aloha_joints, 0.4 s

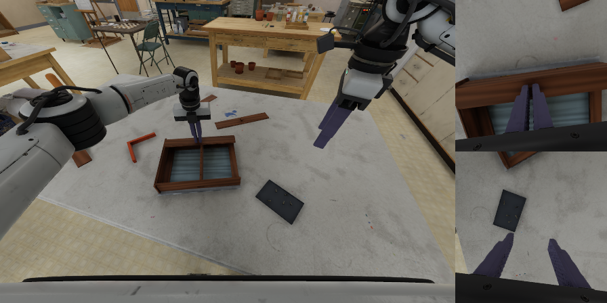R joints 94 51 -73 103 -82 109 -6, 441 -250 270, 0 0 -100, 87 -50 0, 65. L joints 85 11 -95 45 -90 82 -141, 614 129 76, 0 0 -100, 9 -100 0, 7. Torso joints 342. Base. Head 0 50. Camera 147 0 547, 64 0 -77, 0 -100 0
[1.478, 0.184, -1.660, 0.779, -1.564, 1.436, -2.456, 0.05, 1.640, 0.886, -1.269, 1.806, -1.440, 1.901, -0.098, 0.51, 0.342, 0.000, 0.000, 0.000, 0.002, 0.872]

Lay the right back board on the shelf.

[1.476, 0.180, -1.661, 0.769, -1.564, 1.434, -2.462, 0.15, 1.640, 0.885, -1.269, 1.805, -1.439, 1.901, -0.098, 0.51, 0.342, 0.000, 0.000, 0.000, 0.002, 0.872]
